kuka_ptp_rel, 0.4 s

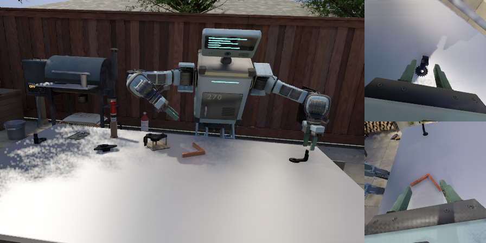R joints 114 74 -89 100 -44 68 -78, 477 -292 201, 0 77 -63, 100 4 5, 72. L joints 85 61 -57 95 75 -95 129, 513 403 83, 0 0 -100, 99 16 0, 45. Torso joints 389. Base. Camera 1684 -258 522, -96 0 -28, -1 100 5

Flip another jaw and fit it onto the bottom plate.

L: PTP_REL {A1 -1.42, A2 -0.47, A3 -0.34, A4 -0.81, A5 -1.00, A6 1.68, A7 -0.36}
L: GRIP(31.8)
